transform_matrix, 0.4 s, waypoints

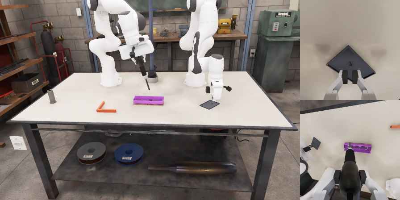R 510 -1 323, 1 24 -97, -7 -97 -24, 35. L 436 457 45, 0 0 -100, 100 8 0, 9. Camera 1770 240 674, -89 -14 -43, -13 99 -5
right matrix: 0.998 -0.067 0.011 0.510 -0.068 -0.969 0.239 -0.001 -0.006 -0.239 -0.971 0.323; gripper: 0.035
left matrix: -0.082 0.997 0.001 0.436 0.997 0.082 -0.001 0.457 -0.001 0.001 -1.000 0.045; gripper: 0.009

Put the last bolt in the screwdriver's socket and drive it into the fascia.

right matrix: 0.998 -0.068 0.010 0.510 -0.068 -0.970 0.232 -0.002 -0.006 -0.232 -0.973 0.324; gripper: 0.000
left matrix: -0.372 0.928 -0.003 0.434 0.928 0.372 -0.001 0.459 0.000 -0.003 -1.000 0.041
